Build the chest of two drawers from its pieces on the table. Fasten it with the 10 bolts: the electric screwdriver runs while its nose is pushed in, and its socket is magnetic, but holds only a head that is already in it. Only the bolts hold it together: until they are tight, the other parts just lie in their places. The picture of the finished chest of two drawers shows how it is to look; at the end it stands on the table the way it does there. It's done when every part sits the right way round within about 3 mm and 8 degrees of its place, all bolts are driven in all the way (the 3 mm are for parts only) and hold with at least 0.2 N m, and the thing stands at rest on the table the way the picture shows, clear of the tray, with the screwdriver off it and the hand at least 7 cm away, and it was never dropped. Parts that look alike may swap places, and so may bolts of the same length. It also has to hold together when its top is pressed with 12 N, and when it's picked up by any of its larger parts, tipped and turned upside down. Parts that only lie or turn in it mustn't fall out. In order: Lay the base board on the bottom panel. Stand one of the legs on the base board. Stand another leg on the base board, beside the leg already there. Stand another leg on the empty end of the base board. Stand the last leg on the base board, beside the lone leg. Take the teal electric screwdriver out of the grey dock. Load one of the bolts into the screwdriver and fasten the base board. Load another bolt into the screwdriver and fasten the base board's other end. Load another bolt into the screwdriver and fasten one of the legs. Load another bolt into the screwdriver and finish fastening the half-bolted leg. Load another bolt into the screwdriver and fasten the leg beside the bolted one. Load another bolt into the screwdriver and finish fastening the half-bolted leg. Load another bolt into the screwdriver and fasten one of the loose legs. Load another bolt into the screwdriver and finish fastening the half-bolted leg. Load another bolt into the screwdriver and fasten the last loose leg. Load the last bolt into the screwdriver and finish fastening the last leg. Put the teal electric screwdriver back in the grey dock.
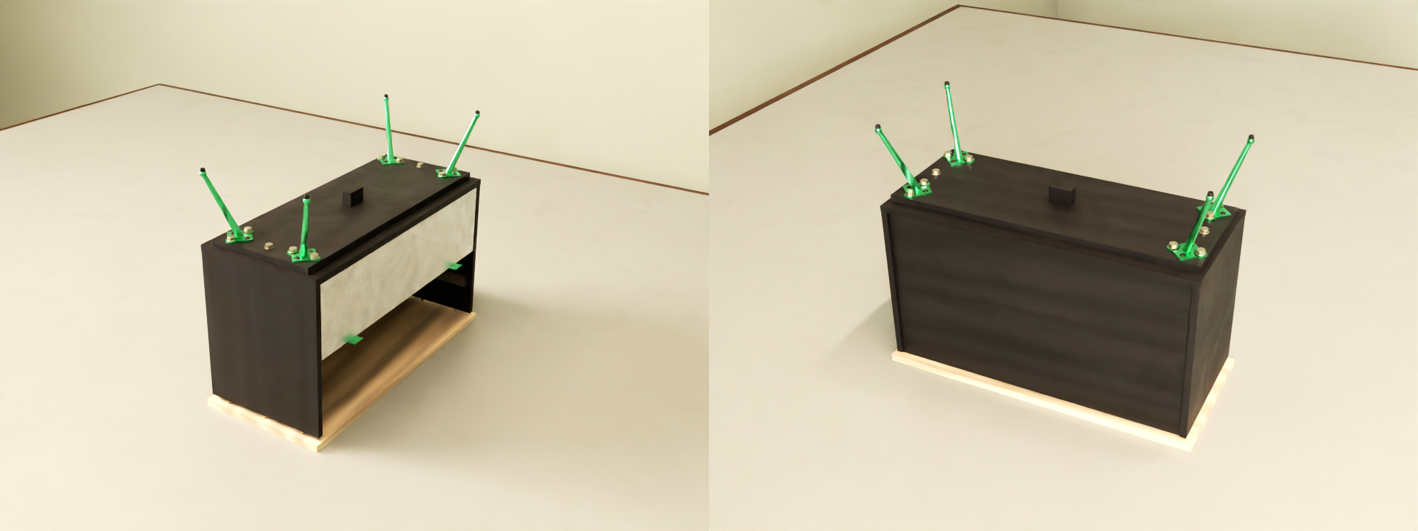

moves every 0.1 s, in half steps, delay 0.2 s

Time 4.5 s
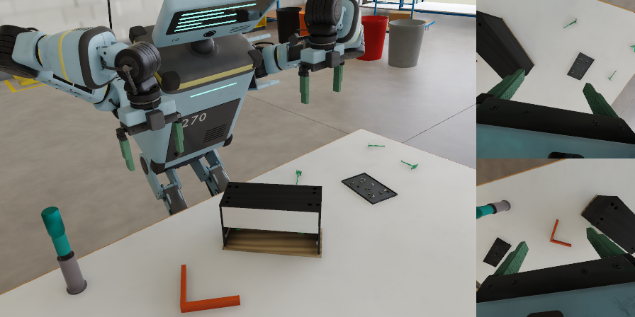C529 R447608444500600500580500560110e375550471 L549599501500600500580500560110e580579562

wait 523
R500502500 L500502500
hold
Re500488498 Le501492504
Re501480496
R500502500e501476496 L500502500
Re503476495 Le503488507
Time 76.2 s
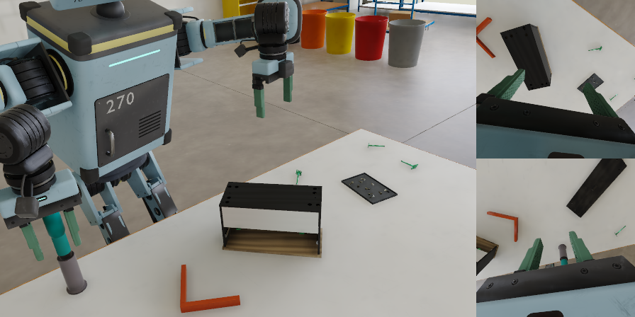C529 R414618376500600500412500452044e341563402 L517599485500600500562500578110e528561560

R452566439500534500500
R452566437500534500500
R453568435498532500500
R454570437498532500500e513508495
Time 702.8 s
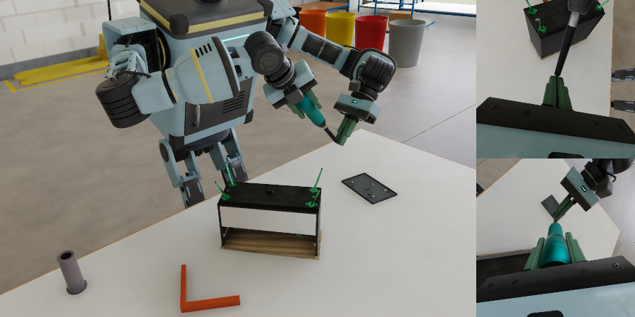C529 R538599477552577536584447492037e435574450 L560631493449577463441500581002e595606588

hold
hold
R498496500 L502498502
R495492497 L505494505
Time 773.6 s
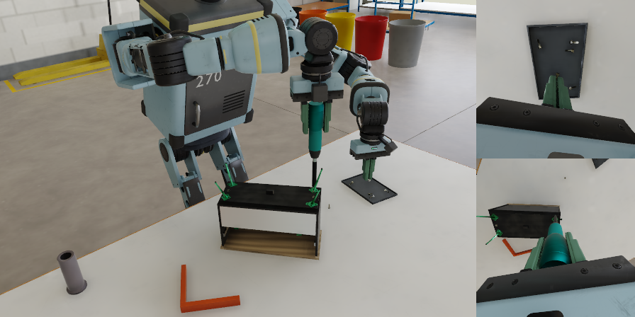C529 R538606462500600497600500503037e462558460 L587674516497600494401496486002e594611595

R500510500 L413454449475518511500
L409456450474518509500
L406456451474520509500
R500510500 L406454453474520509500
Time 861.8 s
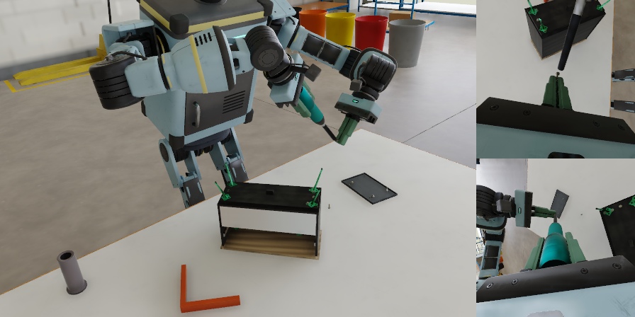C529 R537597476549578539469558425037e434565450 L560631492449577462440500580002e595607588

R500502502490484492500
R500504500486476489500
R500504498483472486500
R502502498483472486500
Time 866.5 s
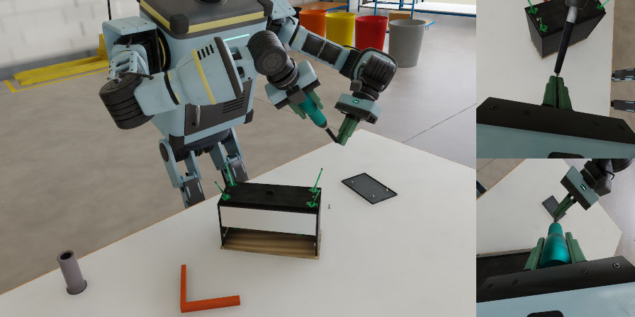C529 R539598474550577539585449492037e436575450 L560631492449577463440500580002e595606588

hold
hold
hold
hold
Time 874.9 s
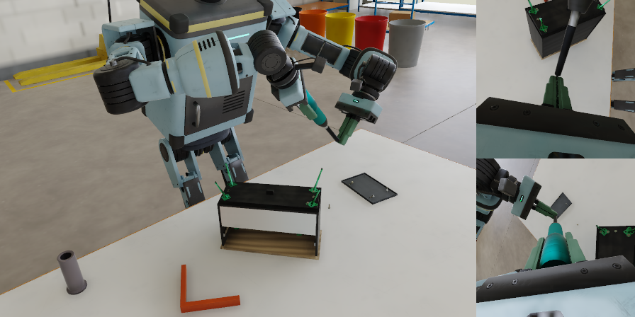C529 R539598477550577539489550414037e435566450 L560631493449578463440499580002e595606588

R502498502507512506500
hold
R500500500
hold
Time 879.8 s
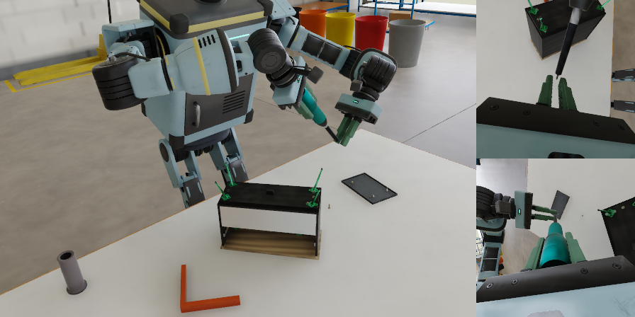C529 R538598477550577539469558425037e435565450 L560631492449577462440500580012e595607588

R490478481497500503500 L517494508512486503500
R488472469492500509500 L522504511521474507500
R492470459486500516500 L526518512531460509500
R497474454483500523500 L527530510539450510500
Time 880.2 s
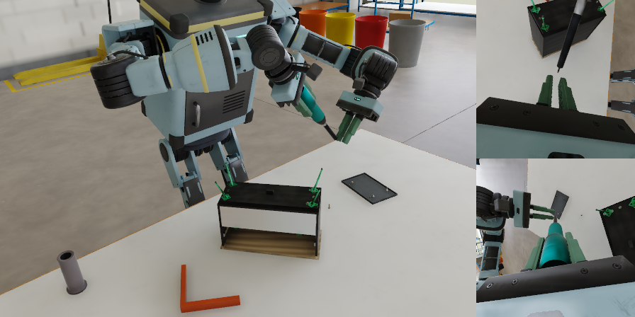C529 R537594474548579538467556424037e434562450 L563630494450579463435494576012e596605589

R502478453482500527500 L527538508541444511500
R502480451482500527500 L527540508541440511500
R500484451480500524500 L527542508539438510500
R501486449478500526500 L527542510537438508500
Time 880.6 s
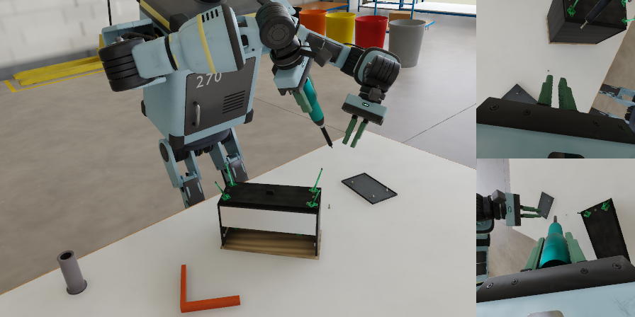C529 R536589464533590527459540418037e444553454 L569637496457585469413471541012e596605588

R501490449480500526500 L526542512537436508500
R505492450480500526500 L528538510536434506500
R506500454480500524500 L529538508534434505500
R504508460481500522500 L529536508532434505500
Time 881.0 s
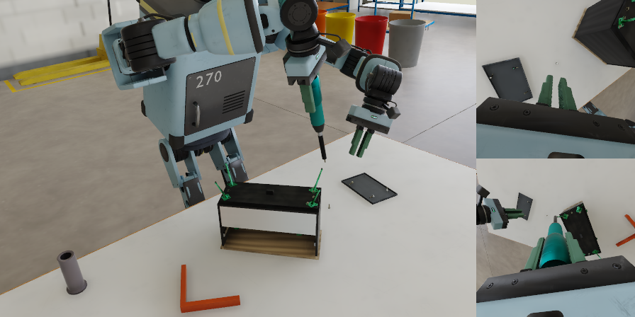C529 R536586452514598513453518413037e456547460 L575645498465590475409461487012e596605588

R502522470486500516500 L528538510530432502500
R502536480492500510500 L531538509529432500500
R502544490 L529538508527432500500
R502540498 L529536508525432499500
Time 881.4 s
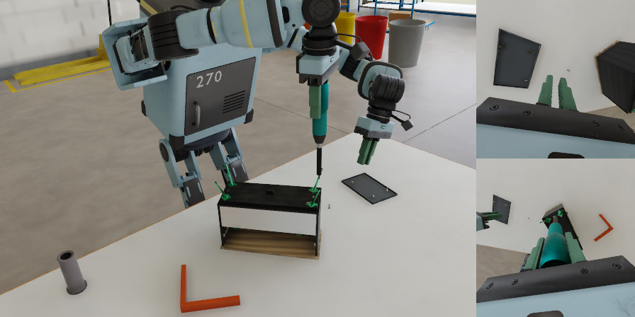C529 R537590445500600502452502412037e465548465 L581654500473595481430468436012e595607587

R500528500 L527536508523430497500
R500516500 L527536508521428496500
L527536506519428496500
L529538506520430494500
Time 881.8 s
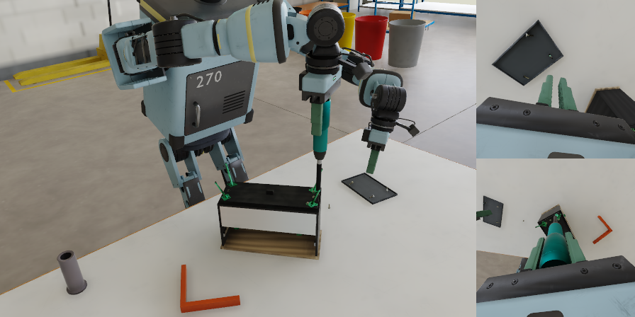C529 R538598444498600501452500412037e464551464 L587662501483598488473483405012e593609585

L529542508518430494500
L528542512514428493500
R498498502 L528538512512432490500
L527530508510440490500
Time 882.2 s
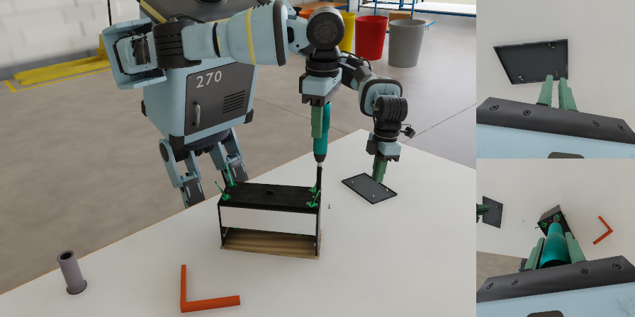C529 R538598444498600501452500412037e464551463 L594671503492599494525497403012e591612583

R500498500 L518522504508456493500
L512514501505472495500
L506508499503486497500
L502502500
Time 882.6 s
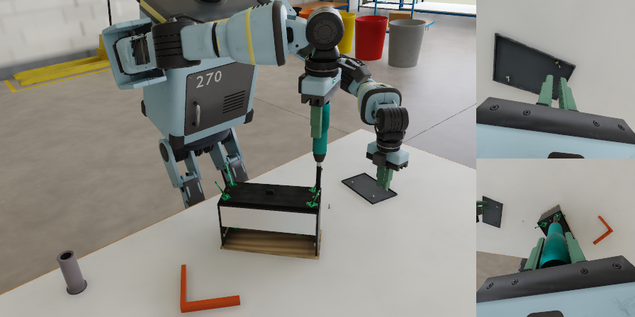C529 R538598444498600501452500412037e464551463 L599677504499600499561500420012e589613580

hold
hold
hold
hold
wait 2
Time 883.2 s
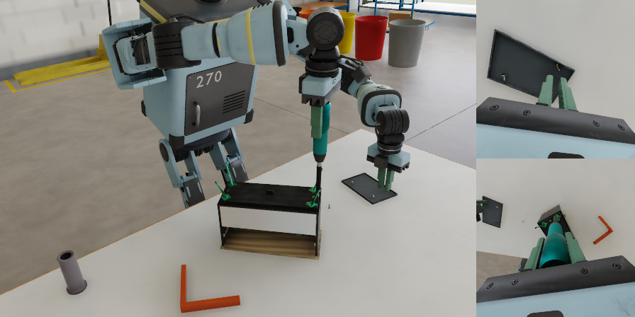C529 R538598444498600501452500412037e464551463 L599677504500600500563500423012e588614580

hold
hold
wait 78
L500500500500500500503
R496502501 L500500500500496500500
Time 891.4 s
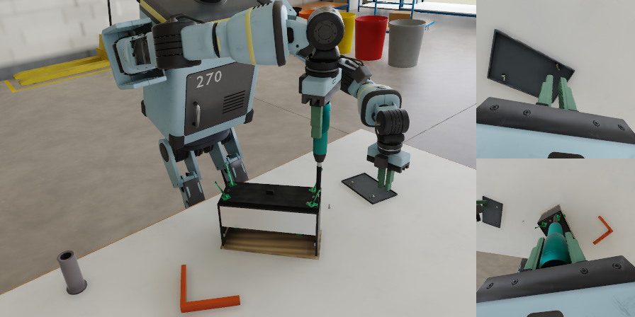C529 R538598444498600501452500412037e464551463 L599677504500600500563500423012e588614580

R492512500 L502502502500492500495
R490518498 L505504503500490500500
R496518499 L509508504498486500500
R500514500 L509510504498486500500
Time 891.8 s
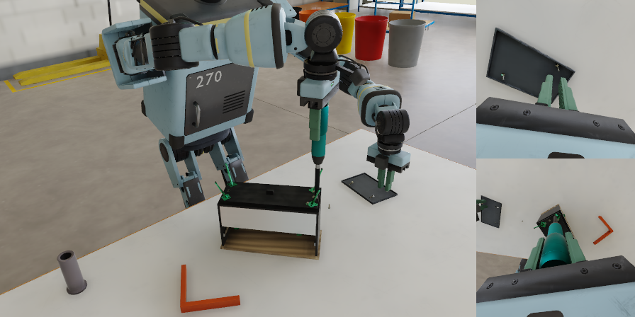C529 R536601444498600501452500412037e463552462 L600678505500600500567500426010e588614580

R502512500 L507514504500488500500
R500508500 L504514501
R500502502 L500512502500498500500
R501500504 L500510502
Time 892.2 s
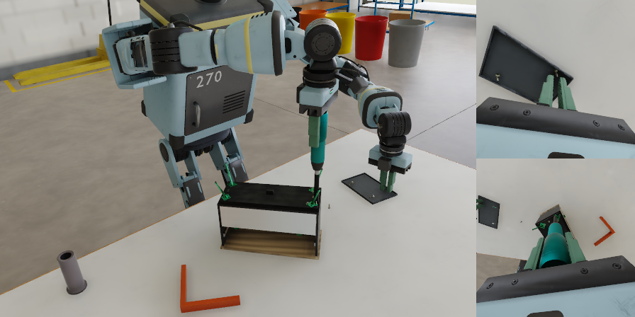C529 R536604444498600501452500412037e462553462 L601681505500600500573500432010e588615581

R501498506 L502506500
L500504500
R496498499 L500502500500500500489
R495498495
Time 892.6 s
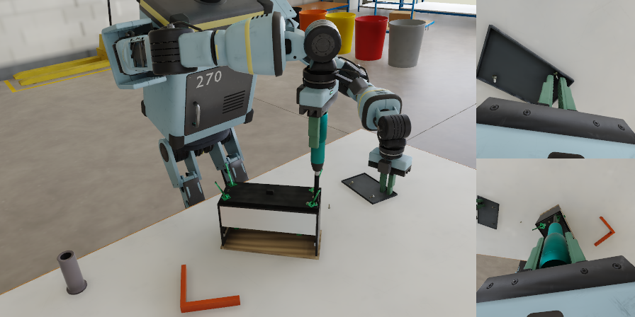C529 R536604444498600500452499412037e462553461 L601682505500600500573500432011e587615581

R497498493
hold
R502500502
R505500505
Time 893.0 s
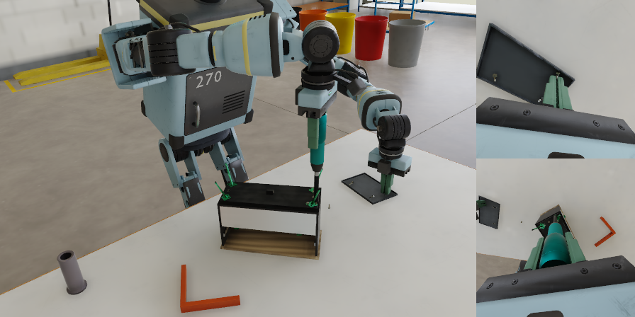C529 R536604443500600502452501412037e462554461 L601682505499600500573500432002e587615580

R509498506
R505496505
R500496502
R494498501
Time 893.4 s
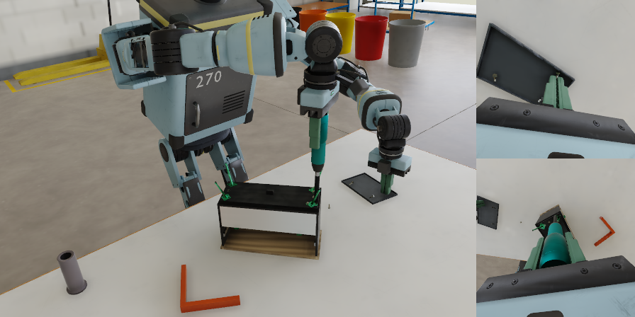C529 R537604444498600500452499412037e463554462 L601682505499600500573500432002e587615580

R492500500
hold
R502498498502500502500
R507496497
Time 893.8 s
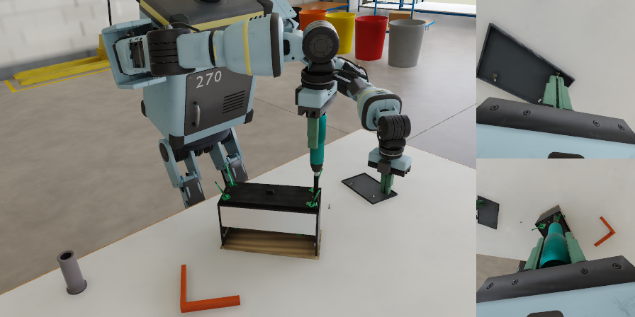C529 R536605444499600501452500412037e461554461 L601682505499600499573500432002e587615580

R507496495
R504496499
R499496504
R498496508
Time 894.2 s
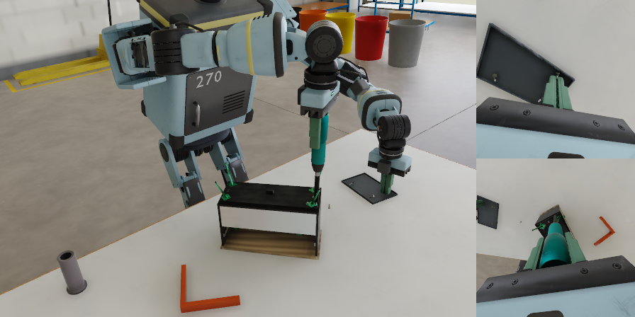C529 R537604444498600501452500412037e464554462 L601682505499600499573500432002e587615580

R496498507
R497498505
R500498502
R502498500
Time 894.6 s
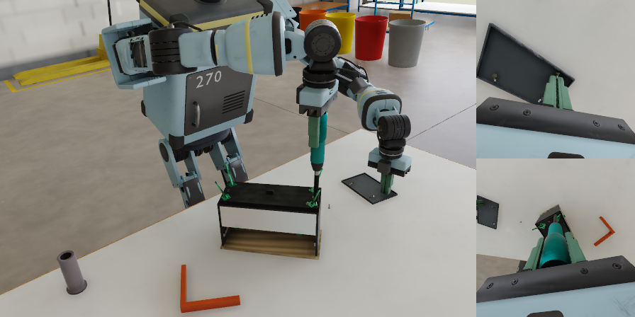C529 R536604445498600500452499412037e462553461 L601682505499600499573500432002e587615580

R503498497
hold
hold
hold
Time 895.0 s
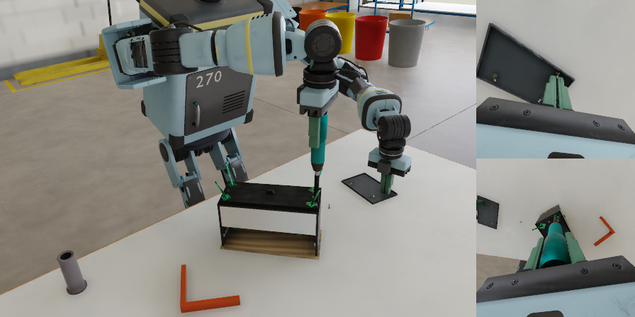C529 R537604444498600501452500412037e463554462 L601682505499600499573500432002e587615580

hold
hold
hold
hold
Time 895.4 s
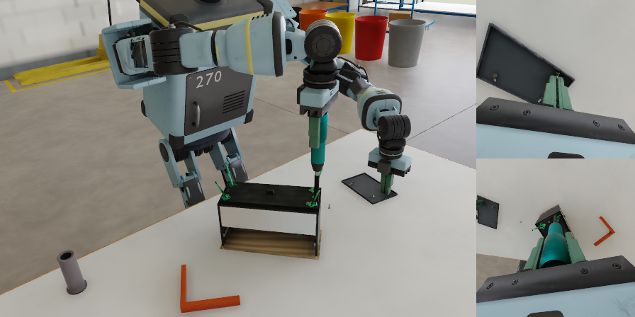C529 R537604444498600501452500412037e463554462 L601682505499600499573500432002e587615580

hold
R500498500
hold
hold
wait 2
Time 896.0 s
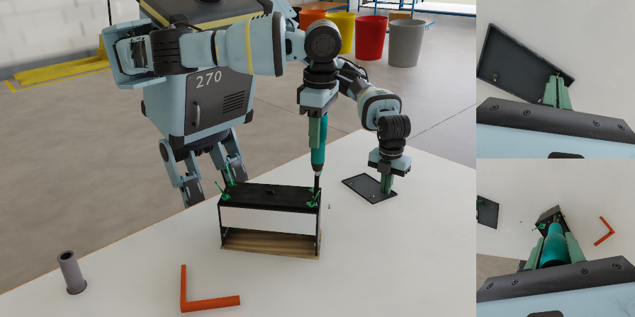C529 R536604444498600501452500412037e463554462 L601682505499600499573500432002e587615580

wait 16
L504500501
R502504502 L500492500
R502510502 L493480496498504500500
R502512502e498500500 L477466493496514501500
R500510502 L462458488491528504500
R500512500 L443460478487546505500
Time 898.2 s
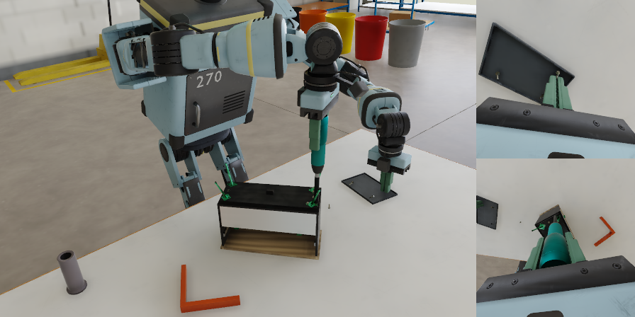C529 R537605444498600501452499412037e463554462 L599678504499600498570499429002e588615581

R498510498 L429460470483558504500
L421462467479564504500
L421462469475568503500
L420462471473568500500
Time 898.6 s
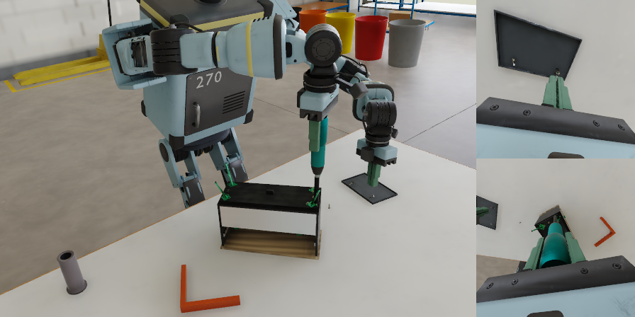C529 R537606444498600501452500412037e463554462 L584669499493599487536490407002e590614583

R500510500 L420462473472566496500
L420464471471566494500
L420464471471566492500
L418462470470564489500
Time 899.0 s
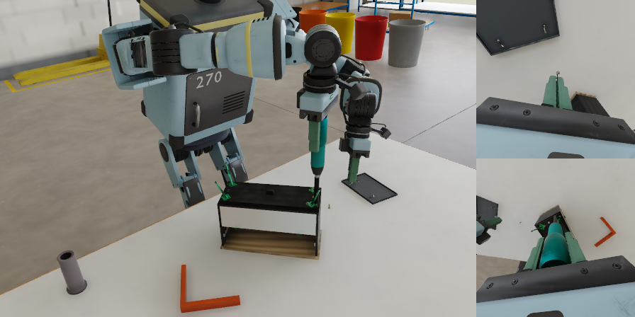C529 R536606444498600501452500412036e463554461 L567661493485595472486470406002e590614584

L420458471468562487500
R500510500 L422458471466562485500e499492485
L422458471465560484500
L420460473463558482500
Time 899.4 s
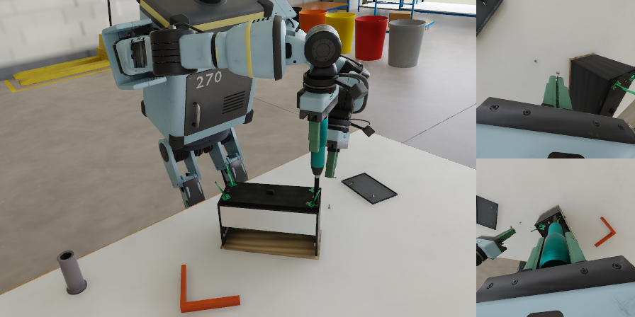C529 R537606444498600501452500412037e463554462 L549652486478588459442454432002e589613580

R500510500 L418460472462558478500
R500512500 L418458472462556476500
L416458470461554473500
L418462470459552473500e487490465
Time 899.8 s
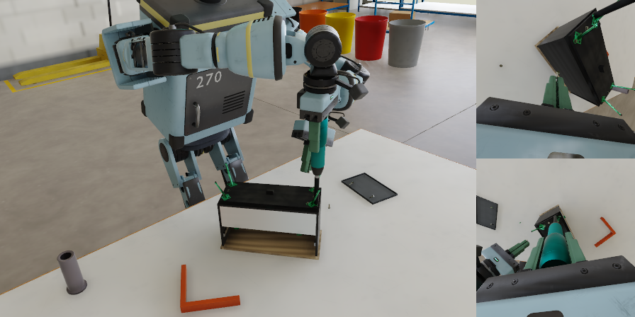C529 R537607444498600501452500412036e463554462 L531643480471579446414453478002e587613575

L420464471457550470500
L423460469458548468500
L425464470458544468500
L432478465463536472500
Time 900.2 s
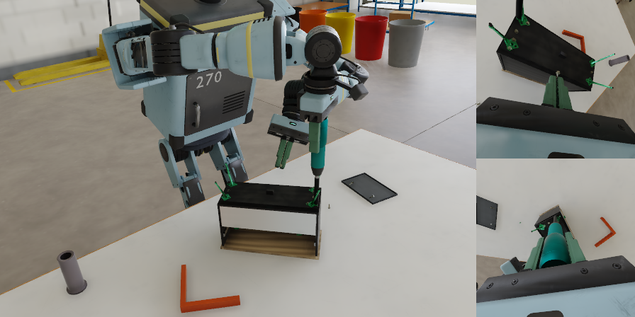C529 R537607444498600501452500412037e463554461 L514635474465568436406475525002e583611566

L440496463472526478500e472496459
R500510500 L453520459482516488500
L466538458491508494500
R500510500 L479544465
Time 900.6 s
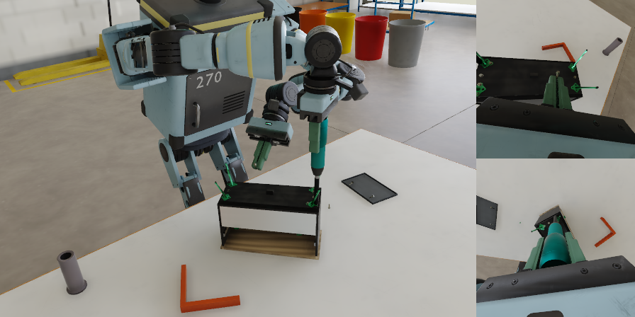C529 R537607444498600501452500412037e463554461 L500634466461559429412499547002e577610558

L487540475
R500512500 L493534486
R500512500 L495524493
L499514496
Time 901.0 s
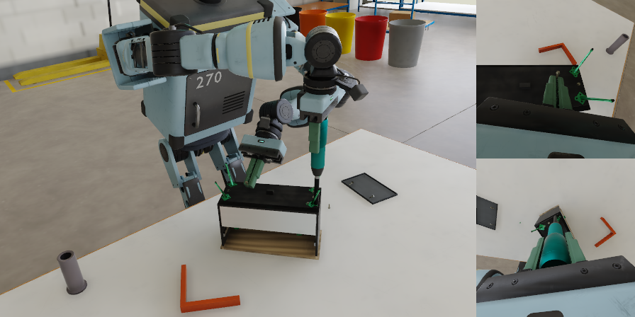C529 R537607444498600501452500412037e463555461 L497642460461559429413500548002e571614555

L501508496
hold
hold
hold
